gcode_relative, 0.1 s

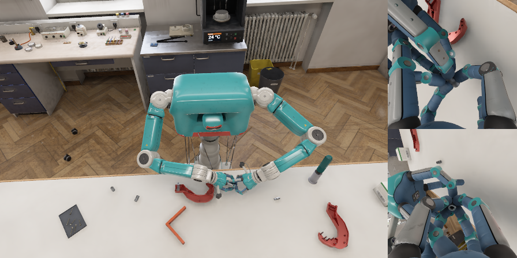R 412 94 878, -1 80 -60, -70 -43 -57, 7, tips 0 -10 124, 10 0 124, 0 10 123, -10 0 123. L 415 104 857, 1 -71 -71, -100 -1 -1, 5, tips 0 12 109, 83 0 119, 0 -7 108, -75 0 122. Base. Camera 962 -74 1930, -67 -2 -74, 1 100 -4

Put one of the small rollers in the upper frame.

T1 G91 G1 X0.0 Y0.0 Z0.0 A0.0 B0.0 C0.0 S0.0
T2 G91 G1 X0.0 Y0.0 Z0.0 A0.0 B0.0 C0.0 S0.0
T2 M100 (thumb) 0.0 4.4 3.5
T2 M100 (index) -1.5 0.0 0.8
T2 M100 (middle) 0.0 -6.0 7.1
